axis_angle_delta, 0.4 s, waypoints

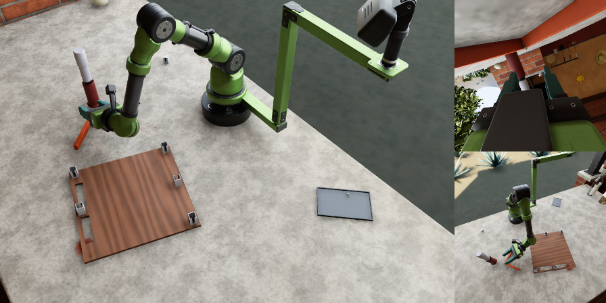R 381 -201 76, 10 -95 -29, 98 5 17, 54. Camera 659 857 970, -41 -54 -74, -79 61 0

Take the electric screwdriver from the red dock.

position: -1.6 -0.1 2.4; rotation: 0.33 -0.85 -0.41 23.8; gripper: 6.2
